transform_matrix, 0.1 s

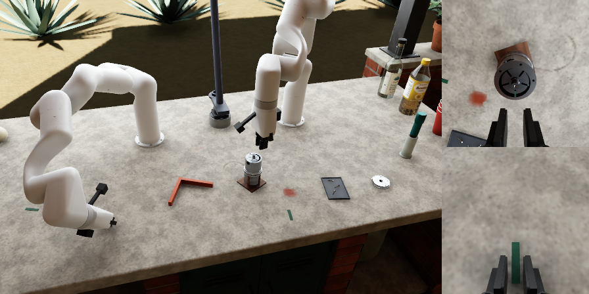R 520 -508 32, -53 30 -80, 49 87 0, 17. L 421 48 188, 0 0 -100, -98 -18 0, 17. Camera 1367 -335 930, -77 19 -61, 24 97 0
right matrix: -0.692 0.494 -0.526 0.520 0.394 0.869 0.298 -0.508 0.605 -0.001 -0.796 0.032; gripper: 0.017
left matrix: 0.180 -0.984 0.000 0.421 -0.984 -0.180 -0.004 0.048 0.004 0.001 -1.000 0.188; gripper: 0.017

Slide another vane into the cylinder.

right matrix: -0.693 0.494 -0.526 0.521 0.394 0.870 0.298 -0.508 0.604 -0.001 -0.797 0.029
left matrix: 0.181 -0.984 0.001 0.422 -0.984 -0.181 -0.004 0.048 0.004 0.000 -1.000 0.188
